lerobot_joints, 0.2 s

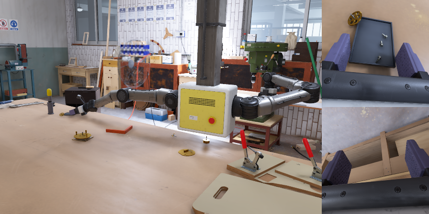R joints 109 53 -93 108 109 -99 77, 469 -262 172, -8 3 -100, -34 -94 0, 93. L joints 6 93 -97 29 58 -12 -54, 3 1076 34, -18 93 -33, 98 19 0, 78. Torso joints 117. Base. Camera -1530 -544 557, 85 47 -22, 49 -87 1
{"right_j1.pos": 108.8, "right_j2.pos": 53.1, "right_j3.pos": -93.3, "right_j4.pos": 108.5, "right_j5.pos": 109.2, "right_j6.pos": -98.7, "right_j7.pos": 76.7, "right_grip.pos": 99, "left_j1.pos": 6.2, "left_j2.pos": 93.3, "left_j3.pos": -96.6, "left_j4.pos": 28.9, "left_j5.pos": 58.4, "left_j6.pos": -11.9, "left_j7.pos": -53.7, "left_grip.pos": 83, "t1.pos": 116.5, "forward.pos": 0.0, "left.pos": 0.0, "turn_left.pos": 0.0}

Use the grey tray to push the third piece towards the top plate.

{"right_j1.pos": 108.7, "right_j2.pos": 53.0, "right_j3.pos": -93.3, "right_j4.pos": 108.6, "right_j5.pos": 109.3, "right_j6.pos": -98.6, "right_j7.pos": 76.9, "right_grip.pos": 99, "left_j1.pos": 5.3, "left_j2.pos": 90.5, "left_j3.pos": -97.4, "left_j4.pos": 22.7, "left_j5.pos": 76.9, "left_j6.pos": -11.2, "left_j7.pos": -70.8, "left_grip.pos": 72, "t1.pos": 116.6, "forward.pos": 0.0, "left.pos": -0.2, "turn_left.pos": 0.0}
